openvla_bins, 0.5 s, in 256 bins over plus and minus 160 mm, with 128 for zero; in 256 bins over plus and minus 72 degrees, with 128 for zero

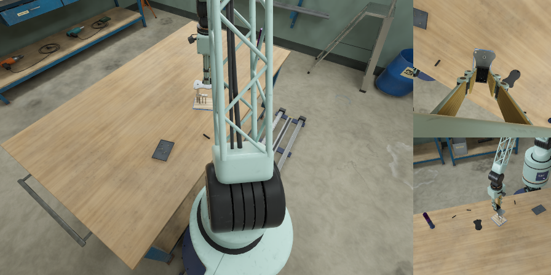R 3 -319 998, 0 58 81, 11 -81 58, 35. Base. Camera 825, 0 -58 -81

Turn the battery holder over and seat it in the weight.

128 136 139 128 128 128 35 128 128 128
